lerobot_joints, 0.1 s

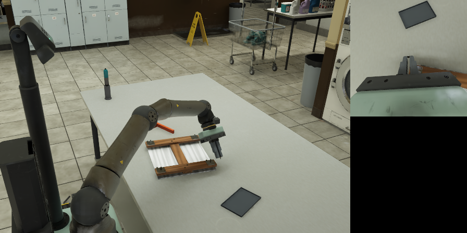R joints -45 64 -32 50 -8 84 112, 644 241 79, 7 -62 -78, -99 -11 0, 6. Torso joints 404. Base. Camera -42 -849 919, 35 82 -45, 92 -40 0
{"j1.pos": -45.3, "j2.pos": 63.9, "j3.pos": -31.6, "j4.pos": 50.2, "j5.pos": -7.8, "j6.pos": 84.3, "j7.pos": 111.8, "grip.pos": 6, "t1.pos": 404.3, "forward.pos": 0.0, "left.pos": 0.0, "turn_left.pos": 0.0}

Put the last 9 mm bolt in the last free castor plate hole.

{"j1.pos": -45.4, "j2.pos": 63.8, "j3.pos": -31.6, "j4.pos": 50.3, "j5.pos": -7.8, "j6.pos": 84.3, "j7.pos": 111.9, "grip.pos": 0, "t1.pos": 404.2, "forward.pos": -0.8, "left.pos": 58.4, "turn_left.pos": 0.0}
